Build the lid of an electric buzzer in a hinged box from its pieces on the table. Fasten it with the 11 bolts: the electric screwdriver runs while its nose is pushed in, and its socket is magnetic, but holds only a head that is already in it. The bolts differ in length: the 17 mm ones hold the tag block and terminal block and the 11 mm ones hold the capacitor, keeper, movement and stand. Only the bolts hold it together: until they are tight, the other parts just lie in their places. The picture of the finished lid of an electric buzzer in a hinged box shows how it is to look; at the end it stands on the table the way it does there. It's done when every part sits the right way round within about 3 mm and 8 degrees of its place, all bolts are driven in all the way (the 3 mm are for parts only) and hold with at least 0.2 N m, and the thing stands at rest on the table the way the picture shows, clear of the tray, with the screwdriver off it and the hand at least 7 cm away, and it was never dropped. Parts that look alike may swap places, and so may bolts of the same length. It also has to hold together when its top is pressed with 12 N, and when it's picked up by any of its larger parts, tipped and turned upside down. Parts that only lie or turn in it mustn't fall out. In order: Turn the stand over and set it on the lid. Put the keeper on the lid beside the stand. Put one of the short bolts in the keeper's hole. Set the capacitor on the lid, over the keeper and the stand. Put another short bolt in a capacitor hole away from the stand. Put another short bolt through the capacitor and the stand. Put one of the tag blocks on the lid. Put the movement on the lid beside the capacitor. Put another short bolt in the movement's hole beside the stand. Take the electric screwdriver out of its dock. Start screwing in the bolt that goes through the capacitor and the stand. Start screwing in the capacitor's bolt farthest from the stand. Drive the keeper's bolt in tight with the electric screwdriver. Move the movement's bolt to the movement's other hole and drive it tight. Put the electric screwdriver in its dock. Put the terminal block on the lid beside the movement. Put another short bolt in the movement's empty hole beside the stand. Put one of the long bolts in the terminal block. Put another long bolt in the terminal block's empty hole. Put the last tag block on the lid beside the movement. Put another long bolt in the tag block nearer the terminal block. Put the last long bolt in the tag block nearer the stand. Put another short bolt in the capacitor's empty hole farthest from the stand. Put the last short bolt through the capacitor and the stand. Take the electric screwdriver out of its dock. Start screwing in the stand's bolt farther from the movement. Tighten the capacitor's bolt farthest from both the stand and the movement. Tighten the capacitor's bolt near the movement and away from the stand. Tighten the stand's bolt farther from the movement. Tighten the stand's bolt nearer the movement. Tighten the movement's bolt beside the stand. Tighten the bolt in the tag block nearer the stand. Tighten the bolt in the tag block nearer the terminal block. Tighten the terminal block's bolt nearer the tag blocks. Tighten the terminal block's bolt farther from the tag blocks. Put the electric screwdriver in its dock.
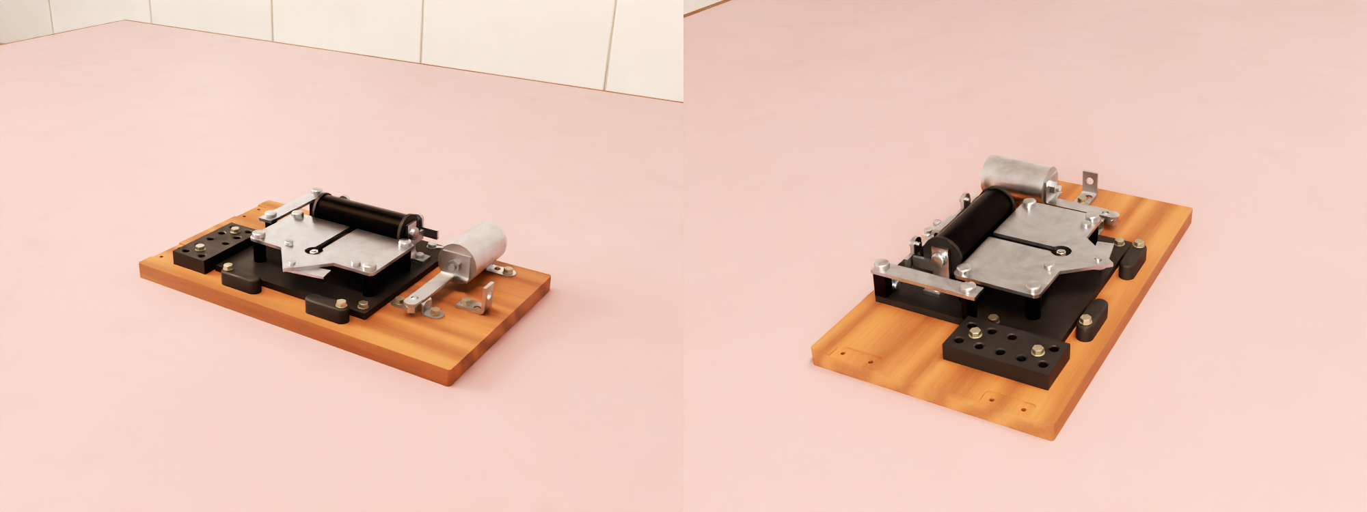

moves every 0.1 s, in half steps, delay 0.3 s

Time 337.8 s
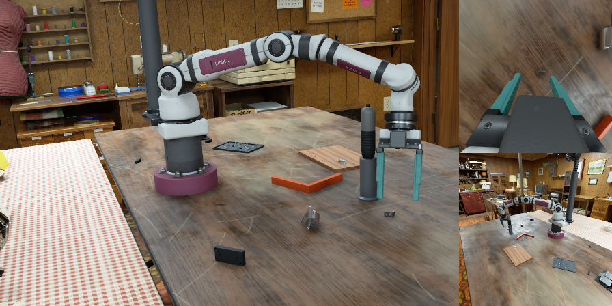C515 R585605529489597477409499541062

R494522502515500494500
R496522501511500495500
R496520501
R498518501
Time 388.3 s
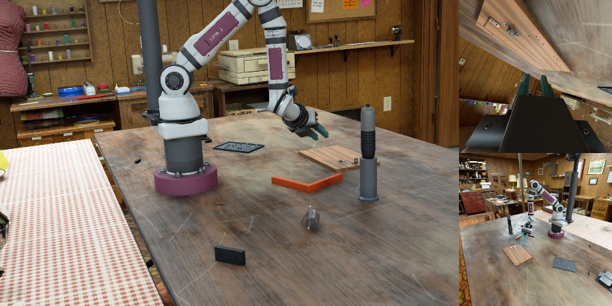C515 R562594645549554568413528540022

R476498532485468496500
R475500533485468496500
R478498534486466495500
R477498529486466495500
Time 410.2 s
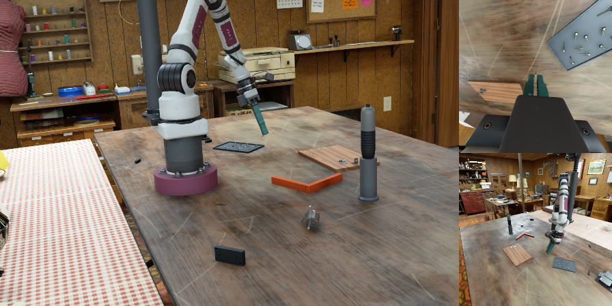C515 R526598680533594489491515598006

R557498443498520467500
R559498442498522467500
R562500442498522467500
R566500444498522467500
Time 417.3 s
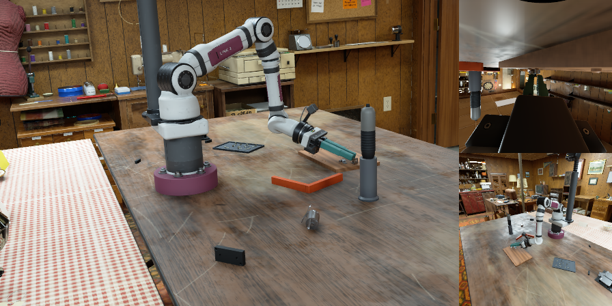C515 R581606624578534447558495581006

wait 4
R498498501
hold
R501498502
hold
hold
R500502500
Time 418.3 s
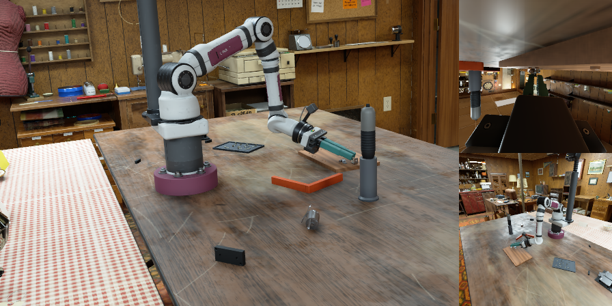C515 R581606624578535447558495582006

R500504500
R502504499
hold
R500502500
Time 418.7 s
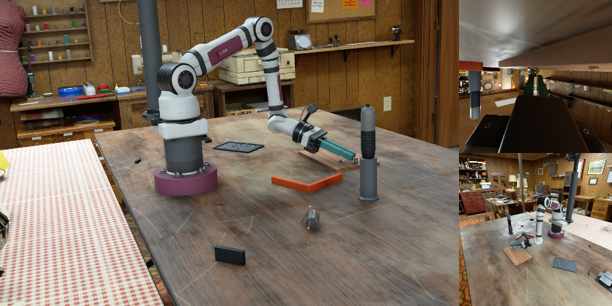C515 R581606624577535447558495581006

hold
hold
hold
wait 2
R500502500
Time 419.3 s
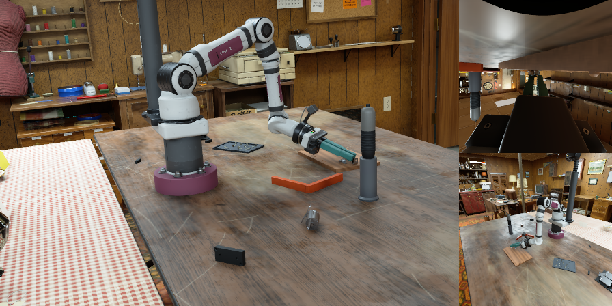C515 R581607624578535447558495582006

R499504498
R499504498
R500504500
R501504502
R500504500
R500504500
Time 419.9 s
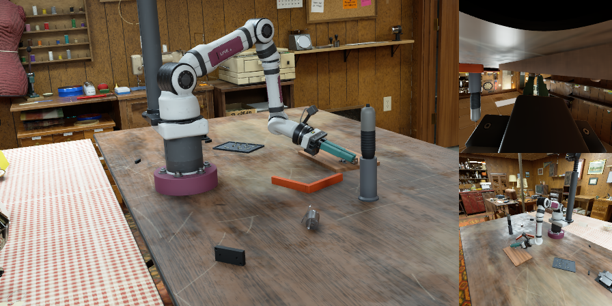C515 R581607624578535447558495582006

hold
hold
hold
hold
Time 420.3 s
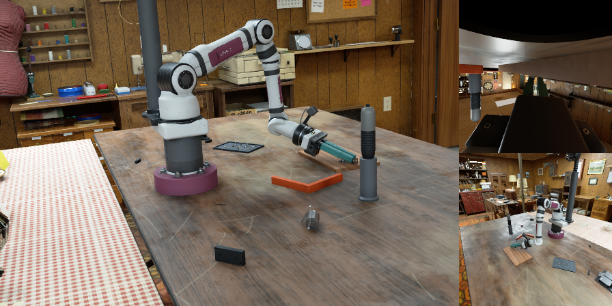C515 R581608624578534447558495581006

hold
hold
hold
R500502500
R500500500
R502500499
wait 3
R500502500
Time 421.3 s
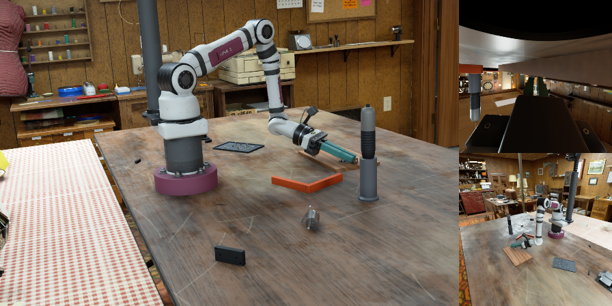C515 R581608624578534447558495581006

R500504500
hold
hold
hold
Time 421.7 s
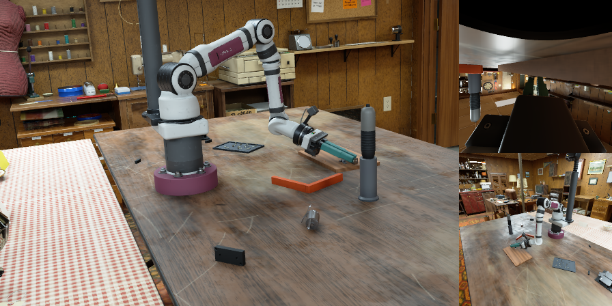C515 R581608624578535447558495581006

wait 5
R500502500
R498500501
R498498501
R498498501
hold
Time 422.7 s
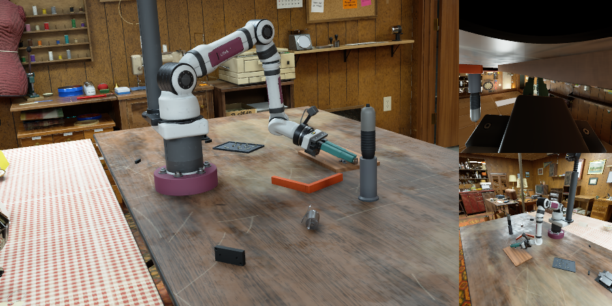C515 R581608624578534447558495581006

hold
R500502500
R498504501
R498504501
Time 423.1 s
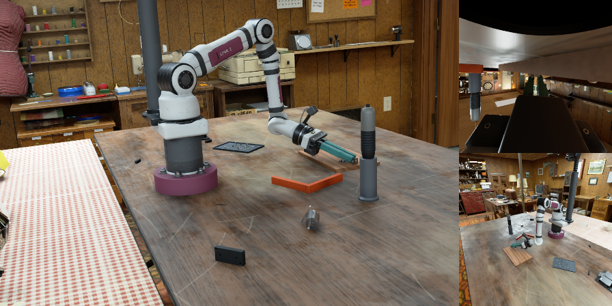C515 R581608624578535447558495582006

R500504500
hold
hold
hold
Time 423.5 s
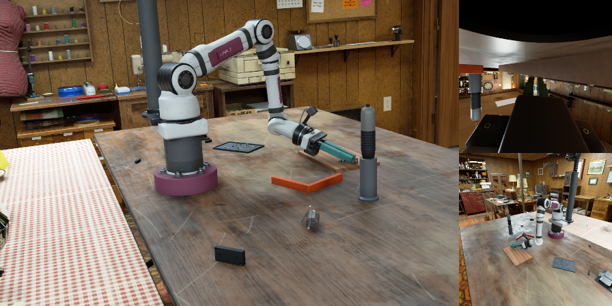C515 R581608624578534447558495581006

hold
hold
R500502500
R500500500
R502498499
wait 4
R502504499
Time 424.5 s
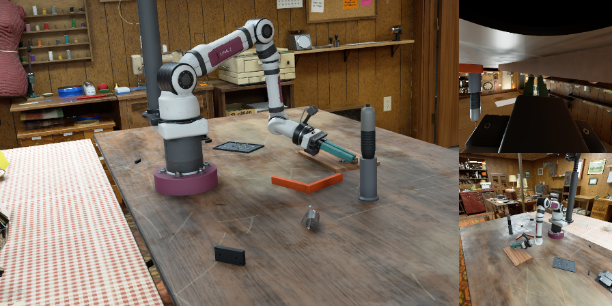C515 R581608624578535447558495582006

R502506499
hold
hold
hold
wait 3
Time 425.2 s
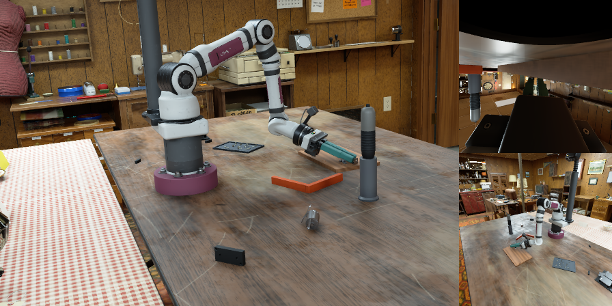C515 R581608624578534447558495582006

hold
R500504497500500500508
hold
hold
R502502499
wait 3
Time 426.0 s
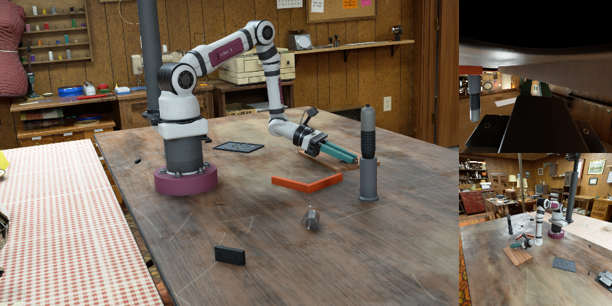C515 R581608624578534447558495582014

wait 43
R498498501
R496492501
R490482503500502500500
R484468505500504500500
R472452496502510496500
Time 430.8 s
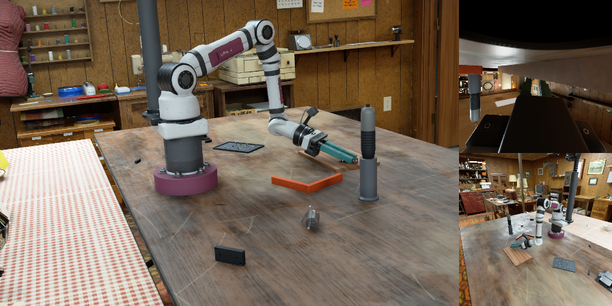C515 R581608624578534447558495582014

R459444481504522492500
R449446471505530489540
R445456469506534488540
R447466469506536488540
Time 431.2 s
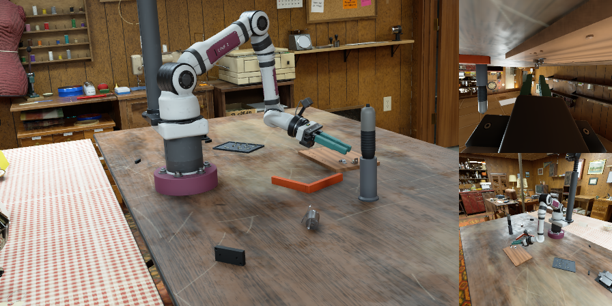C515 R576600624575534444562493578014

R453470470505538486540
R455476469505538486539
R453480470506538488500
R451484471506538488500
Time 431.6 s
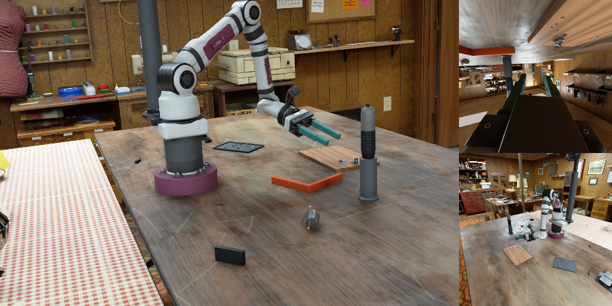C515 R566592618565532430576484563040

R455484473505538486500
R457486475503538488500
R457488475505538489500
R459490475505538489500
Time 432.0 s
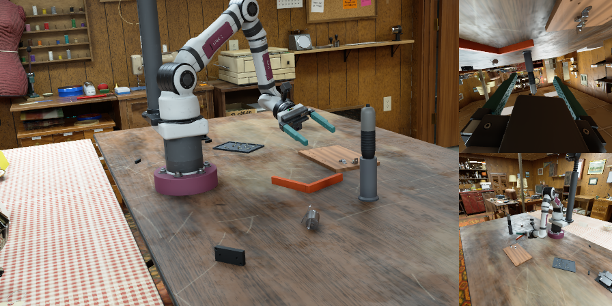C515 R554587611544530415589473537079

R462490476503538488500
R466490478503536488500
R469488478505536489500
R470488480505536489500
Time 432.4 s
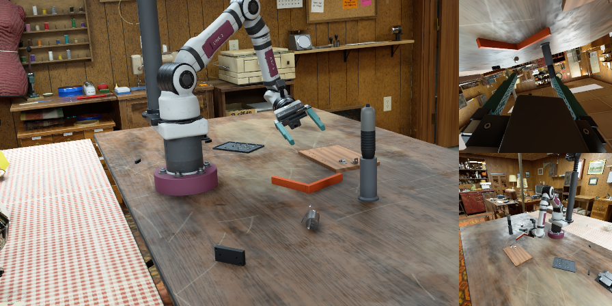C515 R546584606522530407593464511079

R471490481503536488500
R471492481502536489500
R470492483502536489500
R471492481503536490500
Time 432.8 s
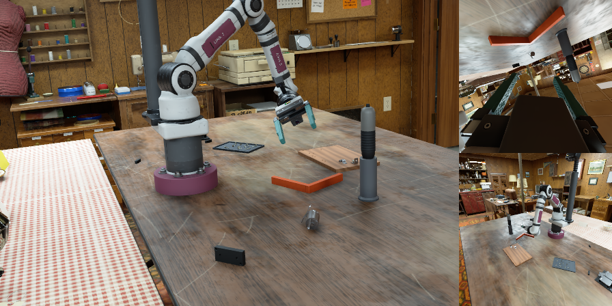C515 R540582603502532405589457488079

R476494481505536489500
R479494481503536488500
R480494483502536489500
R480496483503536490500
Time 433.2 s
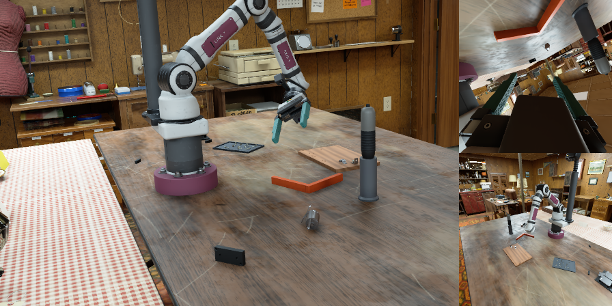C515 R533580598477536409577450461079

R480498483503536490500
R481496481503536490500
R483496483503536490500
R485496483503536490500
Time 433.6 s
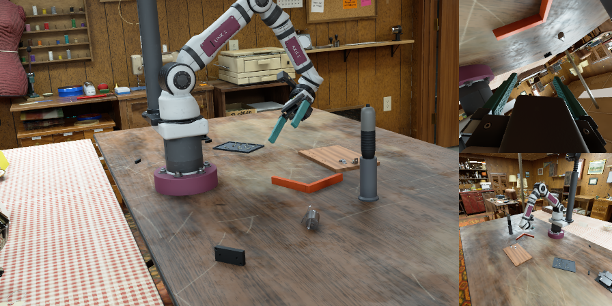C515 R529579594457541420559445440079

R488496484503536490500
R490496483503536490500
R491498482503534490500
R493498480503534490500
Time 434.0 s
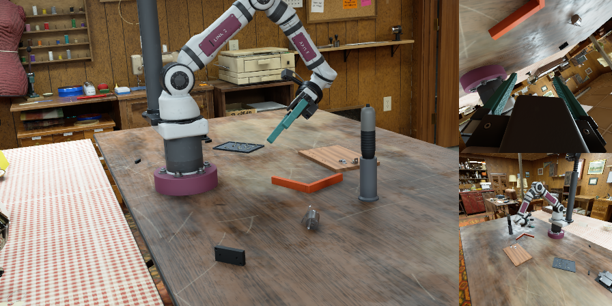C515 R525579591440546435536443426079

R493500480503536490500
R496500481503536490500
R497498482503534490500
R500498480503534490500
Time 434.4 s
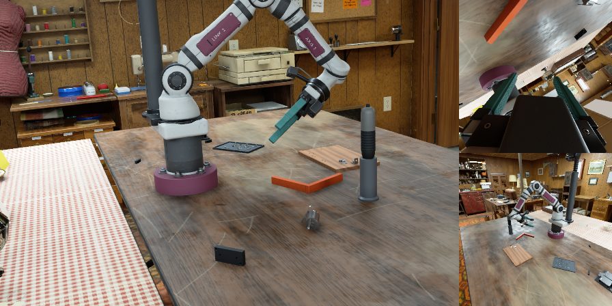C515 R524578587429552452514444419079

R501500477503536490500
R499502476505536489500
R501502474505534489500
R503502473505534489500
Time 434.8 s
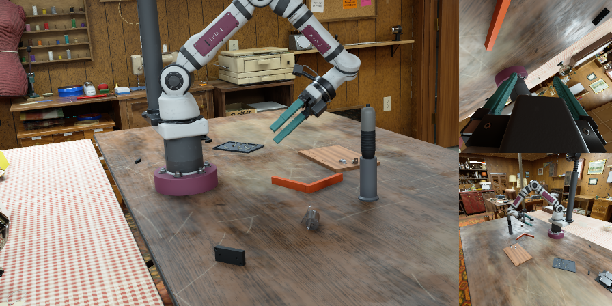C515 R524578582423559477484446417079

R504502472503536490500
R506504471503536490500
R507504470505534489500
R508504467505534489500
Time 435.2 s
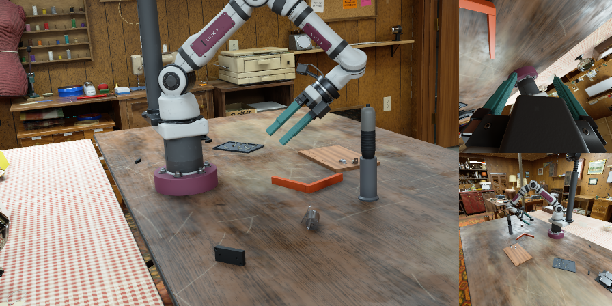C515 R524578576425566500458452423079

R510504466505534489500
R511504465506534488500
R516504464506534488500
R514504462506534488500
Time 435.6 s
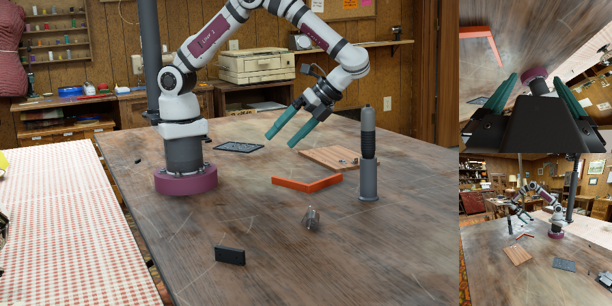C515 R526579569433571522435458436079

R514506458505534486500
R512508456505534486500
R512510456506534488500
R514508455506534488500
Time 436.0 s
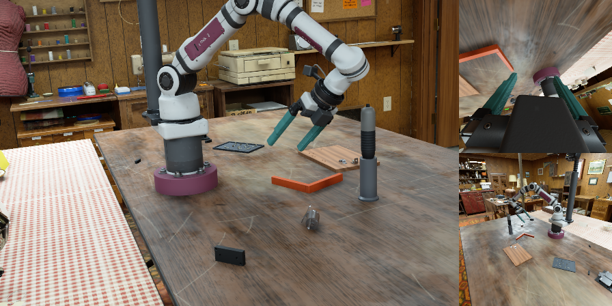C515 R529580561448575541417468454079

R518510450505534486500
R519512449507534485500
R518514447505534484500
R520518443505534484500
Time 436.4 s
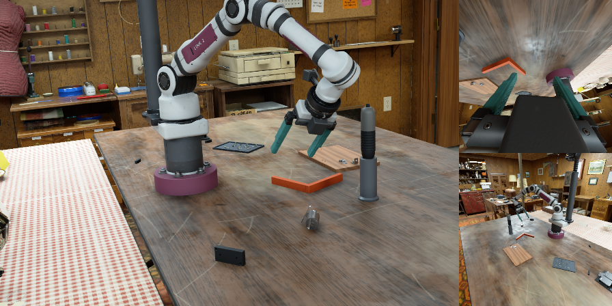C515 R532581551468576556405478476079

R520520436505534484500
R520524433505532484500
R520528436505530484500
R517532445504528485500
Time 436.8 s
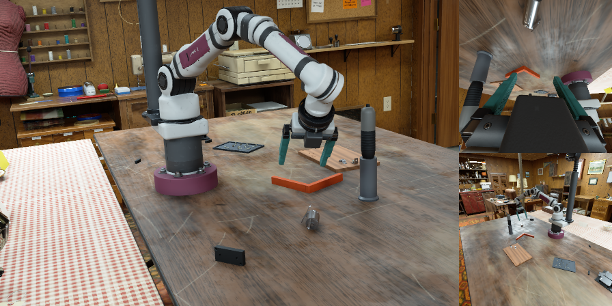C515 R536584538492575565401489500079

R512538456503522488500
R509536468501514492500
R507528482499508496500
R504518492
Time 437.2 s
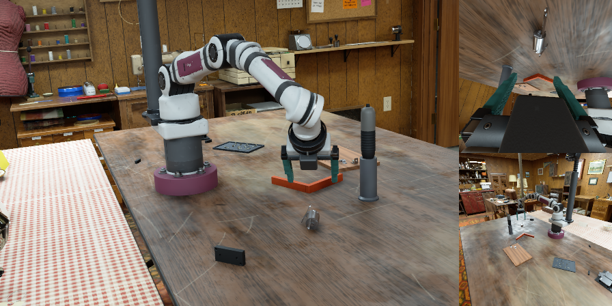C515 R540590525515572568402500521079

hold
hold
R502500499
hold
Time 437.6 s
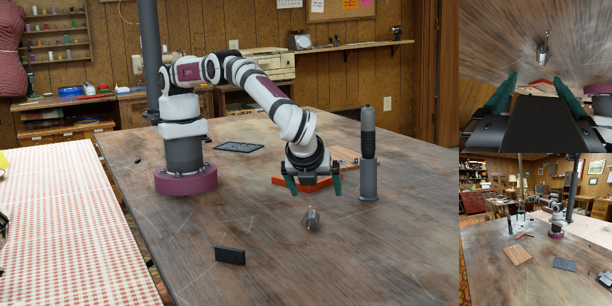C515 R540596522520571568404502526079

hold
hold
hold
hold
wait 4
